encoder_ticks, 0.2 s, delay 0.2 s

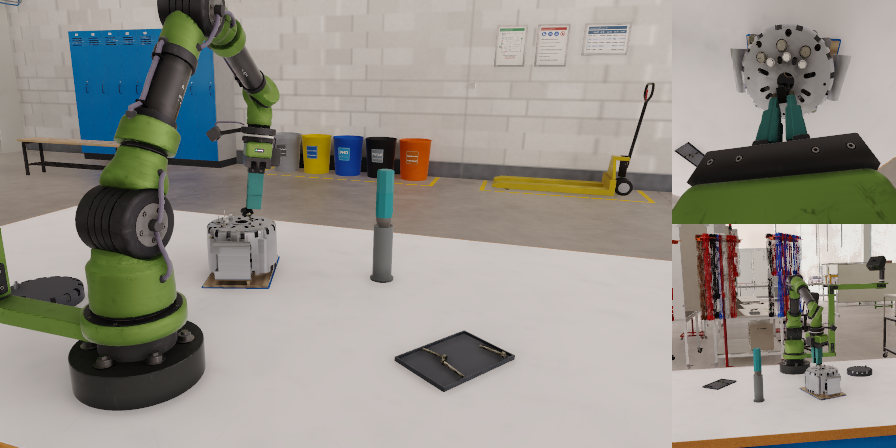R joints 6 26 13 93 -26 82 42, 412 42 148, -13 4 -99, 84 54 -9, 11. Camera -504 -452 383, 91 31 -26, 33 -94 1
2115,2338,2199,3106,1750,2985,2523,11

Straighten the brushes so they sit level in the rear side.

2175,2350,2205,3102,1837,2998,2482,9
